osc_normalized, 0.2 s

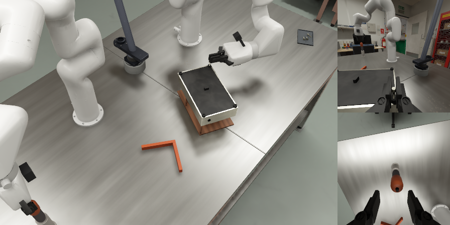R 340 -718 246, 0 0 -100, -99 16 0, 55. L 332 153 156, -53 -85 1, -85 53 0, 8. Camera 857 -725 1065, -41 46 -79, 74 67 0

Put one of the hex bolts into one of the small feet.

[0.000, 0.000, 0.000, 0.000, 0.000, 0.000, -0.24, 0.003, 0.002, -0.017, 0.000, 0.000, 0.000, 1.00]
